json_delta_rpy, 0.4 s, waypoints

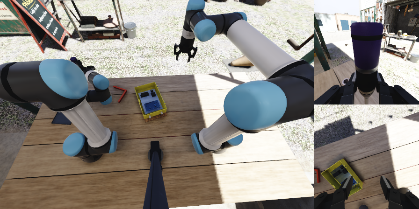R 531 -210 336, 0 1 -100, -31 -95 -1, 63. L 540 472 266, 66 71 -26, 73 -68 0, 35. Camera -94 -4 847, 50 -3 -87, -6 -100 0

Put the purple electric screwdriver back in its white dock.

{"right": {"position": {"x": -0.8, "y": -22.1, "z": -4.6}, "rotation": {"roll": -0.5, "pitch": 0.0, "yaw": -0.5}}, "left": {"position": {"x": -2.2, "y": 98.2, "z": -0.8}, "rotation": {"roll": -0.1, "pitch": 0.1, "yaw": 10.5}, "grip": 0.30}}
